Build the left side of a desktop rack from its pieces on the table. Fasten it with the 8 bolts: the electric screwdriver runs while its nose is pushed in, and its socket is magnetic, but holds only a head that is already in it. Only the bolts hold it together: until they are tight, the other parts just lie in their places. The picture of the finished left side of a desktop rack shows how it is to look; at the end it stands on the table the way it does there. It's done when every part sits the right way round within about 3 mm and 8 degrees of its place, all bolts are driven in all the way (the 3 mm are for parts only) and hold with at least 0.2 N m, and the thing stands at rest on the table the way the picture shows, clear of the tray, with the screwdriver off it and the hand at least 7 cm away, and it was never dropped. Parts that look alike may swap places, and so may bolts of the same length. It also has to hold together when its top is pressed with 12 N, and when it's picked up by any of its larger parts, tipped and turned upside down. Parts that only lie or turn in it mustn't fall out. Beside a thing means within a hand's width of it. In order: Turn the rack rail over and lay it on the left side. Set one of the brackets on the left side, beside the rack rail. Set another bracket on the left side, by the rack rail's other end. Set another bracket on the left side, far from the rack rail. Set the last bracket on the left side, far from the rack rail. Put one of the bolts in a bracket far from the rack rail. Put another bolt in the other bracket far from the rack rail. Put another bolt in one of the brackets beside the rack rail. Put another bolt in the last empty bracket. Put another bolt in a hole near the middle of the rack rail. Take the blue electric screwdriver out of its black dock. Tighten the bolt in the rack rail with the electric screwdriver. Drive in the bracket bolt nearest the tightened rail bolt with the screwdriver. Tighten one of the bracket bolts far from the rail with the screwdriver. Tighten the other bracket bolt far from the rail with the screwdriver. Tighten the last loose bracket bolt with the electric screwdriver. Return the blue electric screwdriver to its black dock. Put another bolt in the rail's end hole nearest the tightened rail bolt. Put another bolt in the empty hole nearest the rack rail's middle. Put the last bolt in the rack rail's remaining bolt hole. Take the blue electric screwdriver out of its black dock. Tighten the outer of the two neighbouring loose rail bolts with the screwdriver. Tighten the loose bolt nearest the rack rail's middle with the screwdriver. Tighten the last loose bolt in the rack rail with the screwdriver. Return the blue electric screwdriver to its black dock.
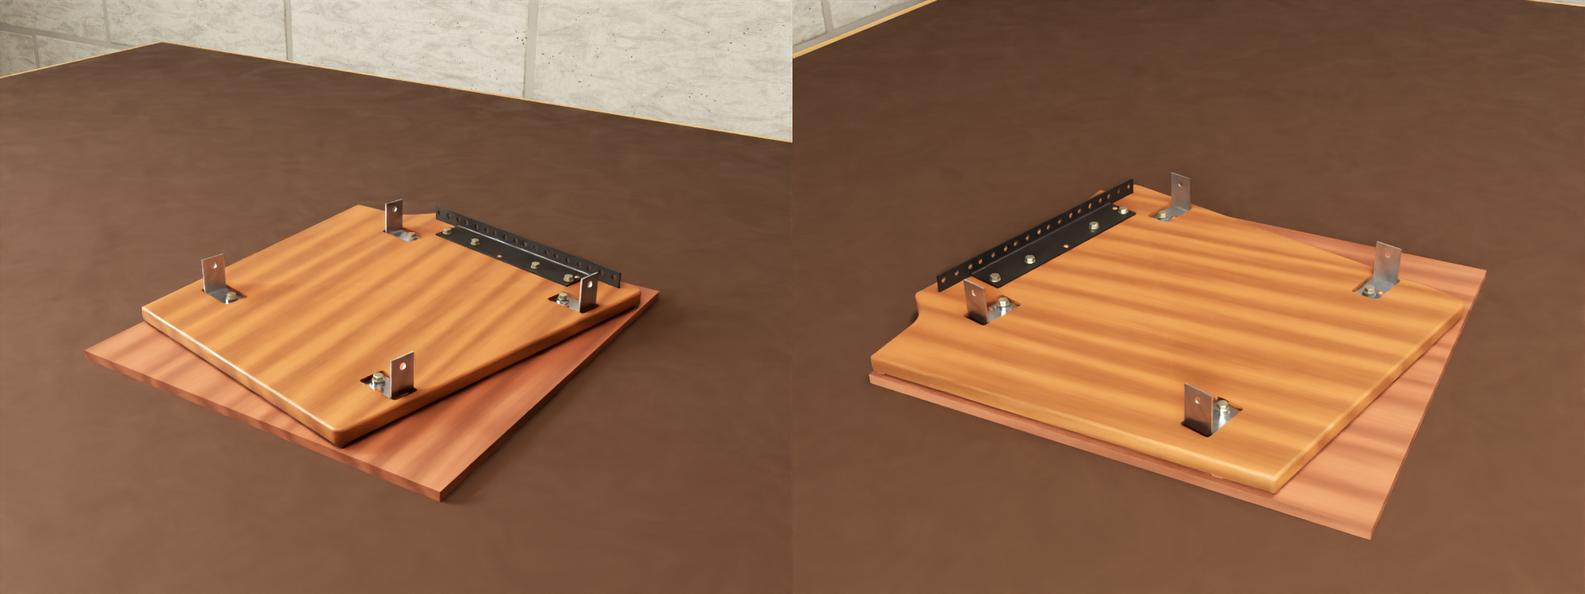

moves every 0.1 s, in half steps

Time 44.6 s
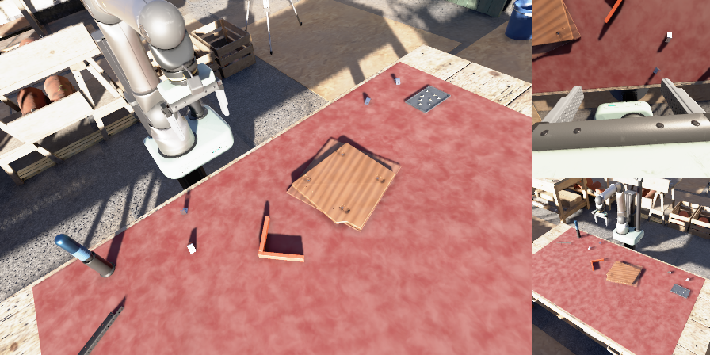C551 R448612380501600497418499443110e390560451

hold
hold
hold
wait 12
R496504497500502500497
R486512488500506500500
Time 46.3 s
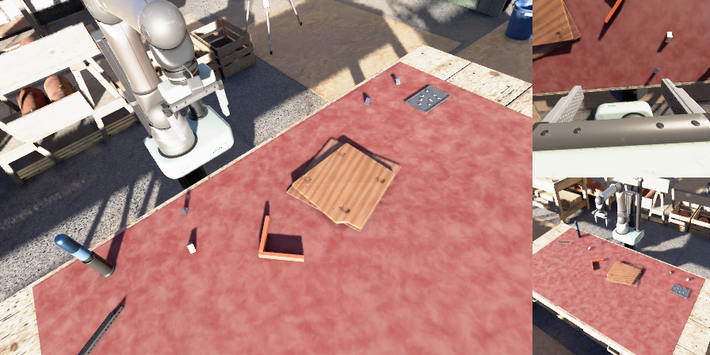C551 R448612380501600497418499443110e390560451

R475524475500510500491
R459536463500516500500
R448544454500520500494
R443552449500522500500
R443554447500524500494
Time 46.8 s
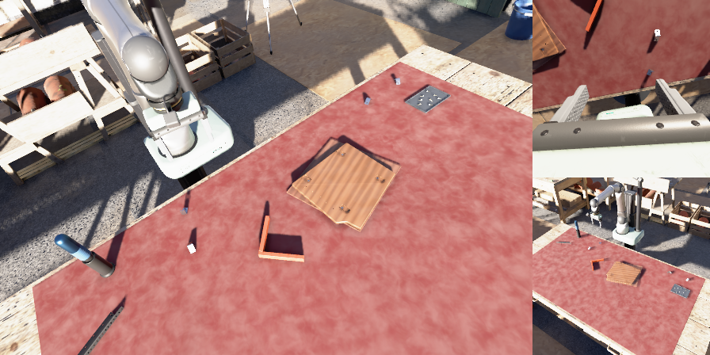C551 R436623369500600497410499457095e390560448

R439552447500524500500
R439552449500524500493
R441556447498522500500
R441558445498522500494
R441556445500524500500
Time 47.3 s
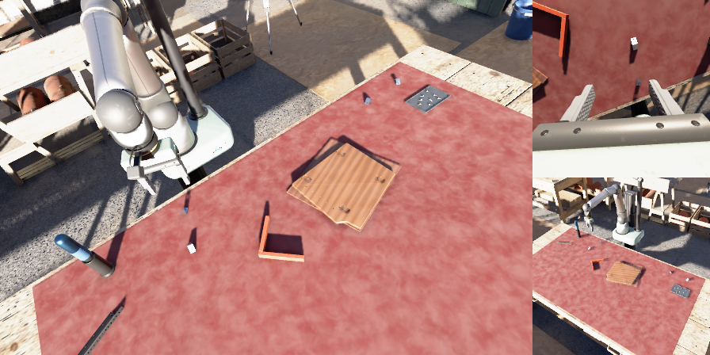C551 R419638354500600497402499478076e392561440

R440554443500524502493
R440556443498522502500
R443556445498522500494
R443556447500524500500
R445554446500524500494
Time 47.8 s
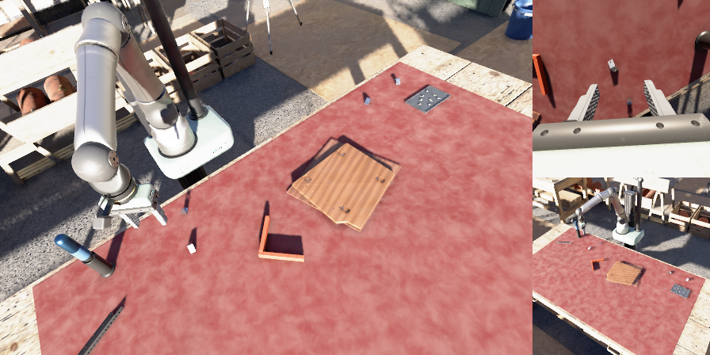C551 R403654338499600497400499501063e395566425

R443552445498524500500
R440552443498524500493
R439552445500522500500
R441552445500522500494
R442552443498524500500
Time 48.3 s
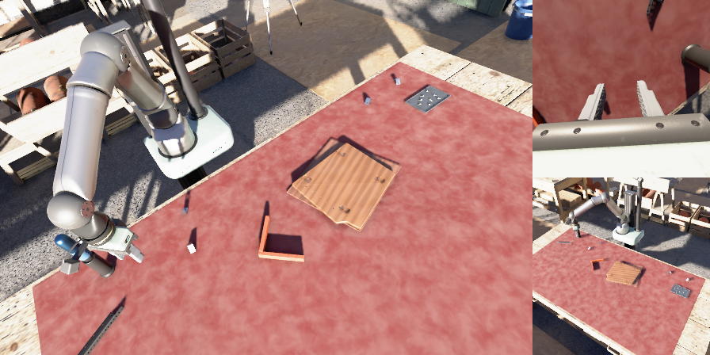C551 R386668323498600498403499523044e395575408

R444552442498522500493
R444554441498522500500
R442556441498524500494
R443556445500522500500
R452554454500518500500
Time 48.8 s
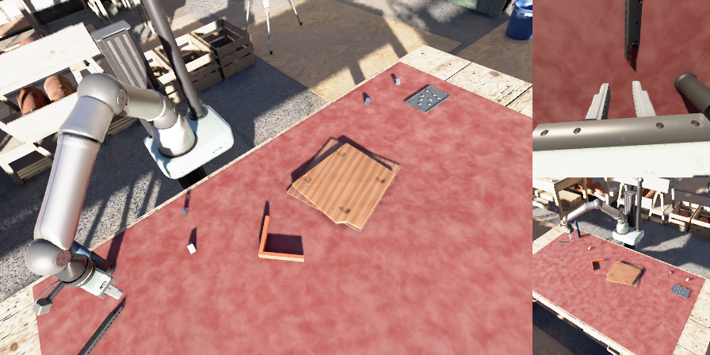C551 R370683307498600498410499544031e391590390

R472554471498512500500
R488548487498506500500
R496536497
R500522500500500500503
R502512502
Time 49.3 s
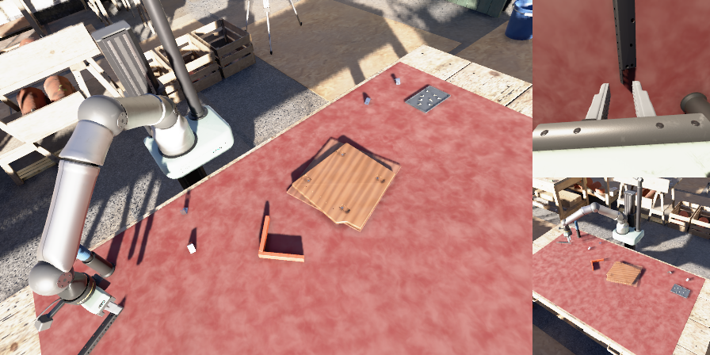C551 R365694303497600498413499549034e389597383

R500506500498500500496
R500502500
R502500502500500500500
R502500500
R500500500
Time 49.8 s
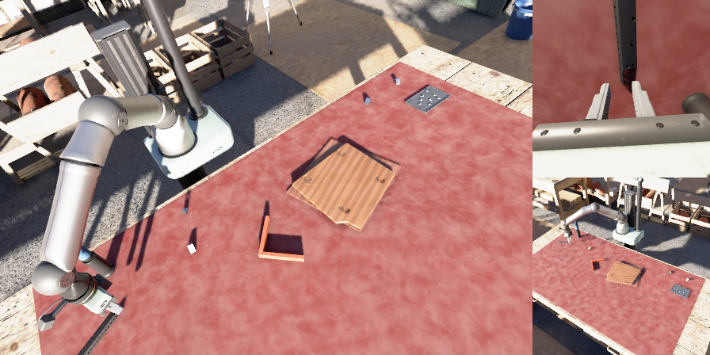C551 R366695303497600498413499549030e389597383

hold
hold
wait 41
R500508502500500500491
R500520504500502500500
R503528506500502500488
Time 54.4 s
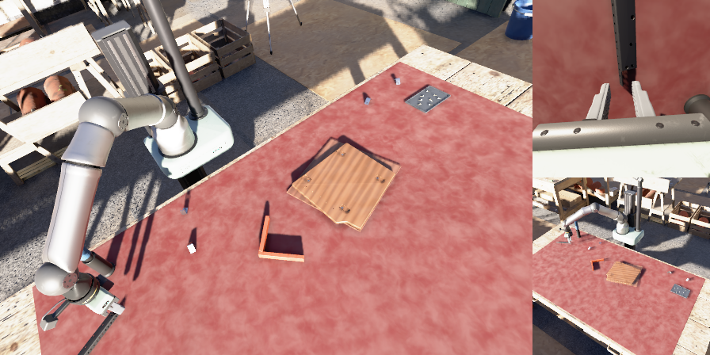C551 R366698303497600498413499550030e389598383

R502528504
R500524504
R500518502
R500510500
hold
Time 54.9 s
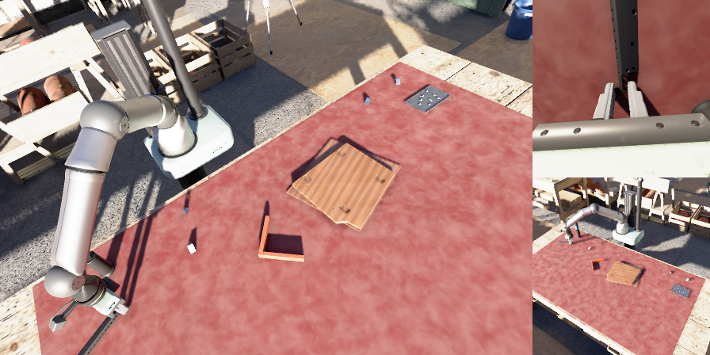C551 R366703304497600498413499550018e389600382

R498502498
hold
R500502500500502500482
hold
R500502500500500500500
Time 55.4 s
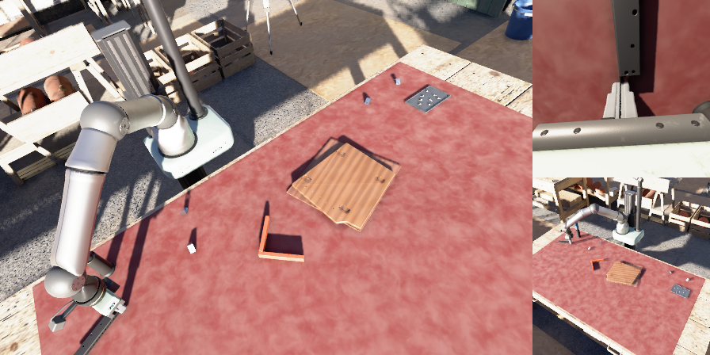C551 R366703304497600498414499551000e389600382

hold
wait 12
R500500500
R498490498504494500500
R494472497508488499500
R489450491512478499500
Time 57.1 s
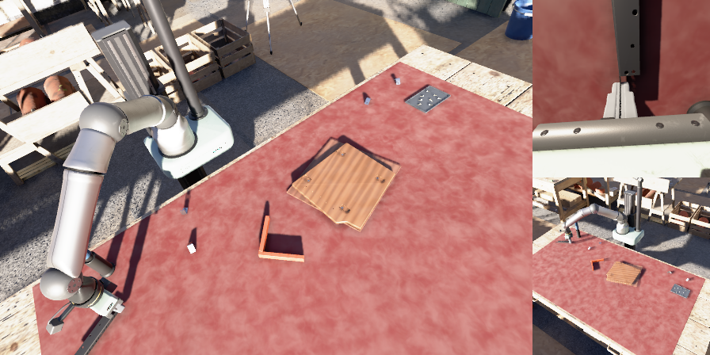C551 R365701303498600501411498546000e388601381

R485430490518470496500
R480418488521464493500
R479414491523462493500
R478422489520458501500
R480438486514450514500
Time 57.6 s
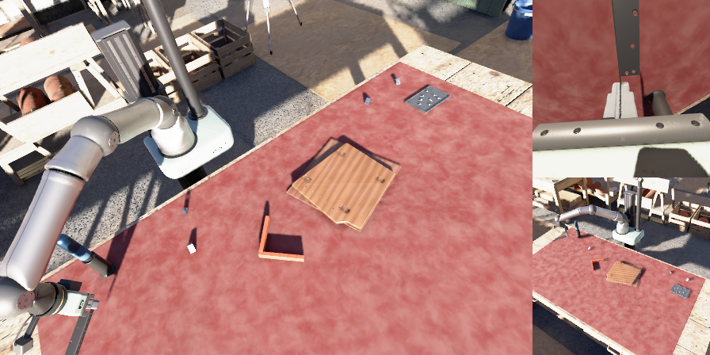C551 R361680301497598519401495513000e380607377

R482456486507448527500
R484472488504448534500
R484480488507450537500
R484480488509452541500
R484480486513452541500
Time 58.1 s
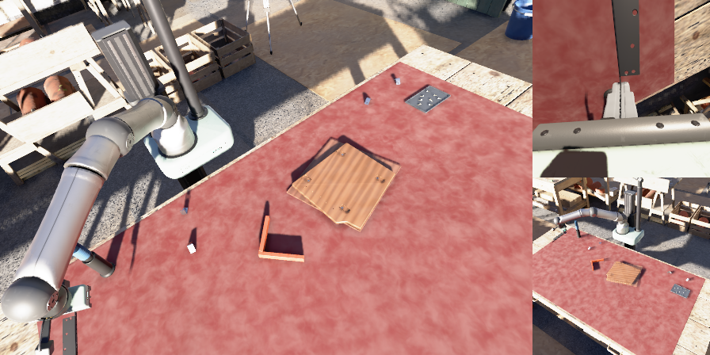C551 R356671297458589516413466464000e391608377

R484480486517454542500
R482482486522456544500
R486482486526460543500
R486484488528464543500
R486484488530466545500
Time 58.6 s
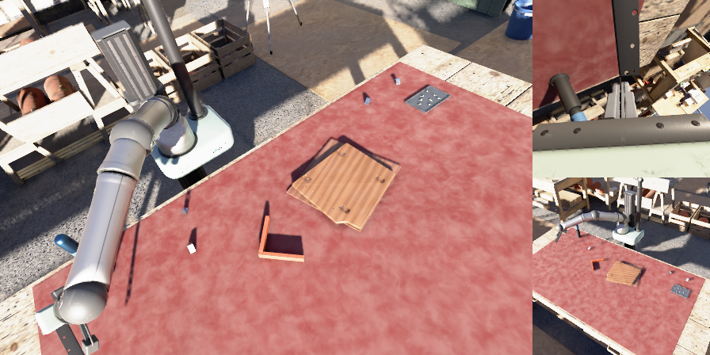C551 R351666294422562509453451427000e403612377

R484482488534468544500
R484482486536472544500e542538495
R482482488538478546500
R484482486540482547500
R482484486540486547500
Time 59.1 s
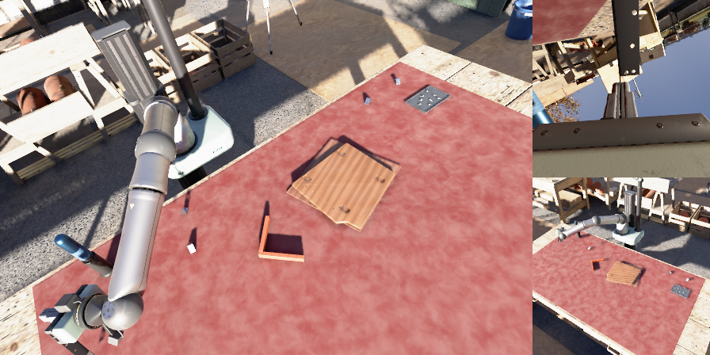C551 R346661291402522502491470405000e413623375

R484484488540490547500
R485488490536496544500
R487494492529500541500
R495508495520500528500
R508522497508500513500
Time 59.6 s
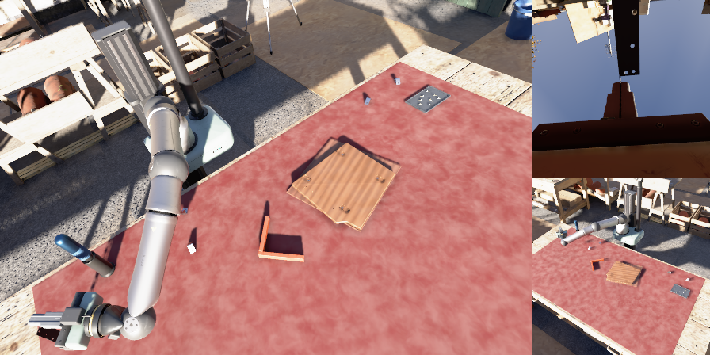C551 R342659289401484499501500400000e415637372

R524526499501500492500
R540524499500500468500
R546534498500500452500
R544538496499500448500
R540540497501500443500
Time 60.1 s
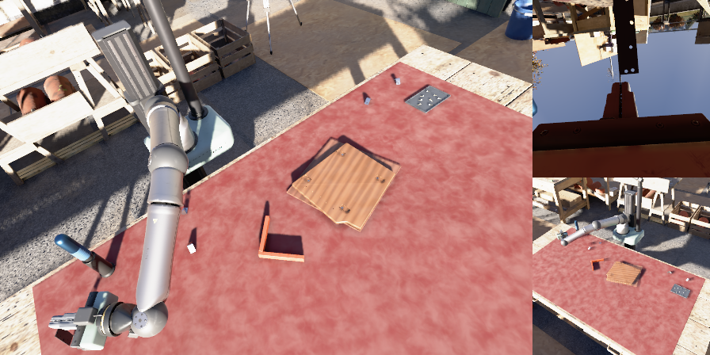C551 R353665289400510499501500400001e416631374

R538540499501500443500
R534542500499500444500
R532544500499500444500
R528546500499500444500
R524546501499500444500
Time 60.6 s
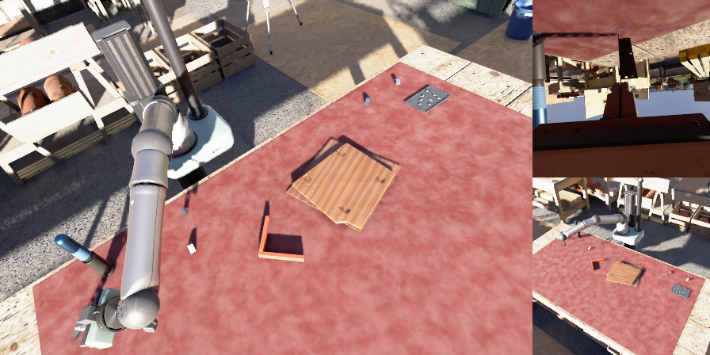C551 R365673289417555498501499400001e410619376

R522548499501500441500
R522546497499500442500
R526542499499500444500
R526542501499500444500
R524544501499500444500
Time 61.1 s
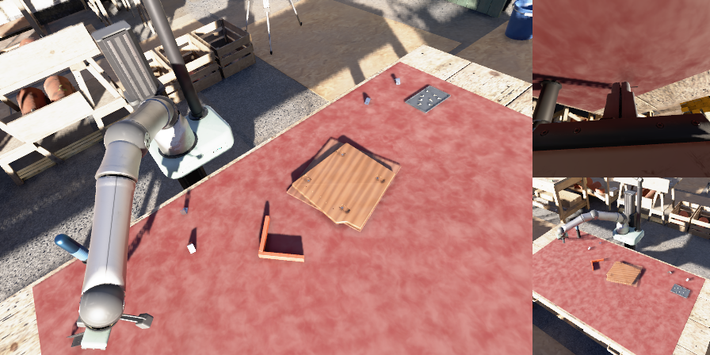C551 R372684288453588498501499400001e397611376

R522544501499500446500
R520546499500502450500
R520546499500502454500
R516546500499500460500
R512546500498500470500
